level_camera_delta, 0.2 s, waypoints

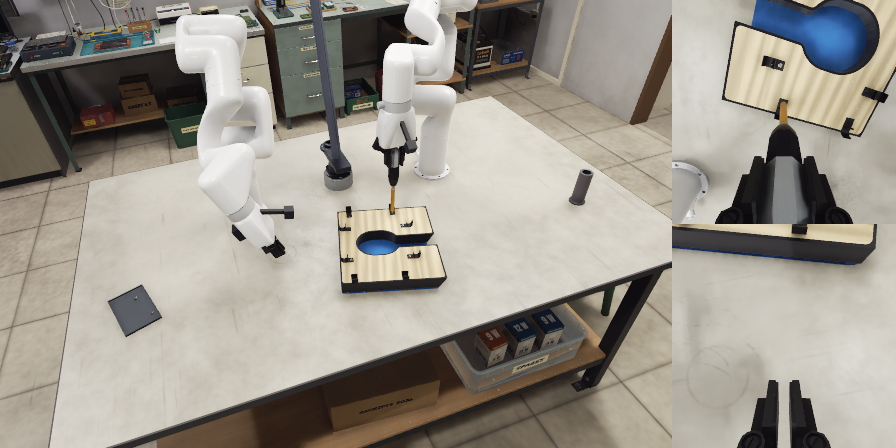R -206 817 893, 42 91 6, 14 1 -99, 8. L 125 685 1101, -2 100 -1, -95 -2 -32, 29. Camera 923, -4 64 77, 100 6 0

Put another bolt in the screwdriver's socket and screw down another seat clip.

R500500500500500500501 L500500501500500500472
